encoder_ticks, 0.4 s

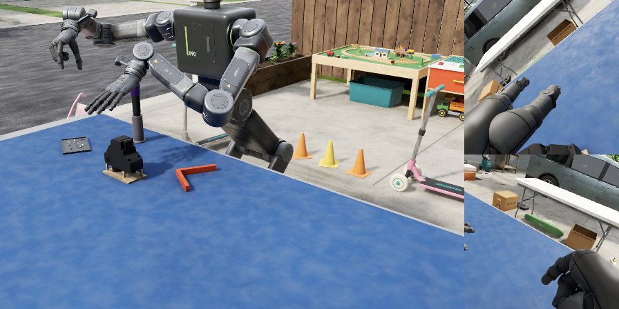R joints 58 70 -37 115 86 -59 30, 478 -248 1054, 9 41 -91, 95 25 21, 47, tips 15 4 124, 15 89 125, 6 43 74, -10 40 66, -21 39 59. L joints 56 13 -56 110 9 -107 61, 505 32 934, 17 5 -98, -98 -10 -18, 49, tips 69 -88 86, 35 -146 93, 6 -157 97, -23 -148 93, -49 -124 81. Torso joints 271. Base. Camera 1397 1328 1423, -69 -62 -38, -66 75 0
2706,2847,1629,3359,3022,1374,2385,47,15,4,124,15,89,125,6,43,74,-10,40,66,-21,39,59,2683,2200,1412,3303,2152,832,2739,49,69,-88,86,35,-146,93,6,-157,97,-23,-148,93,-49,-124,81,271,0,0,2048

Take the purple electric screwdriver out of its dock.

2707,2847,1629,3359,3022,1374,2385,47,15,4,124,15,89,125,6,43,74,-10,40,66,-22,39,59,2579,2228,1451,3436,2100,907,2867,49,69,-87,87,35,-146,93,6,-158,97,-23,-148,93,-50,-124,81,271,0,0,2048
